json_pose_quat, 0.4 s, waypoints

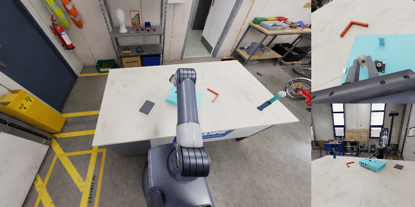R 651 -245 123, -3 -76 -65, -99 11 -8, 20. Base. Head -6 54. Camera 15 146 843, 58 -6 -81, -10 -99 0
{"arm": {"position": [0.651, -0.245, 0.123], "rotation": [0.284, 0.594, -0.688, 0.306], "gripper": 0.020}, "base": [0.000, 0.000, 0.000], "head": [-0.103, 0.941]}

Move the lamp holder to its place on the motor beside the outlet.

{"arm": {"position": [0.670, -0.191, 0.127], "rotation": [0.153, 0.551, -0.795, 0.201], "gripper": 0.015}, "base": [0.000, -0.001, 0.000]}
